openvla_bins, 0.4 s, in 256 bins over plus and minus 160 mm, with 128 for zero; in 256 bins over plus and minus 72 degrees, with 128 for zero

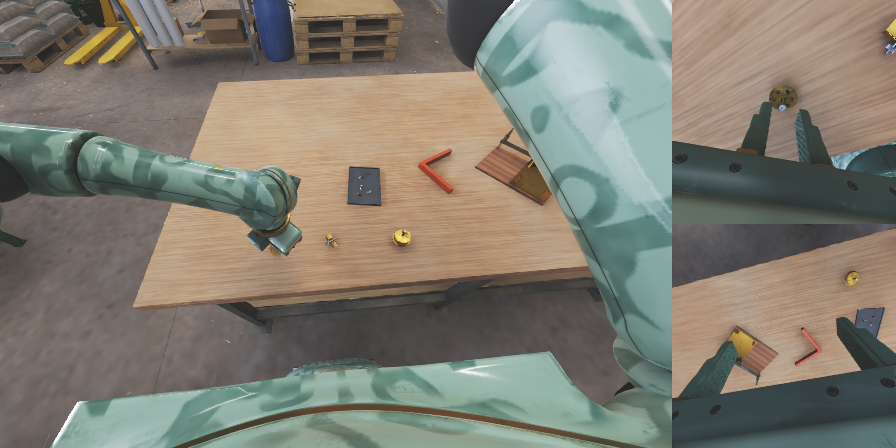R 381 -153 247, 0 54 84, -100 7 -5, 110. L -137 41 511, -17 38 91, 79 61 -11, 28. Base. Camera 507, 0 -54 -84

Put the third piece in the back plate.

128 128 128 128 128 128 255 126 132 139 128 128 128 64 128 128 128
